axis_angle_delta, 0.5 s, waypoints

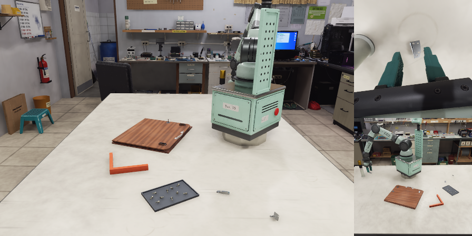R 321 -401 38, 0 0 -100, -93 -36 0, 40. Camera -596 1012 487, 67 -66 -33, -70 -72 1

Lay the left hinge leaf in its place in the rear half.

position: 0.0 0.1 -2.2; rotation: 0.00 -0.01 1.00 1.3; gripper: 1.4
